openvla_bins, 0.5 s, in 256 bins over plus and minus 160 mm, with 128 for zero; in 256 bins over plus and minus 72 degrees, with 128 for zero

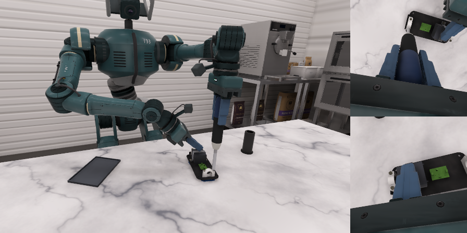R 83 107 699, 73 60 32, 15 31 -94, 0. L 123 5 558, -6 95 31, -22 -31 93, 31. Base. Camera 373, 4 -95 -31

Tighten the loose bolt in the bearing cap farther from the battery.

128 128 128 128 128 128 0 128 132 130 128 128 128 1 128 128 128
